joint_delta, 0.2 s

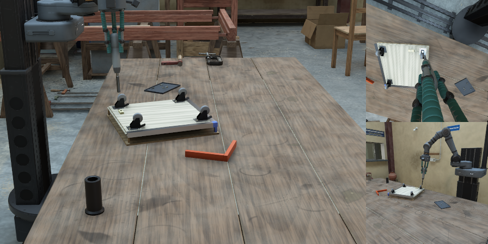R joints 23 40 16 116 -15 46 43, 359 -381 249, 4 -14 -99, -89 44 -10, 33. Torso joints 788. Base. Camera 598 -2337 649, 0 94 -33, 100 0 -1

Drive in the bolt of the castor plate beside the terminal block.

R474522509540507432552486 B500500500
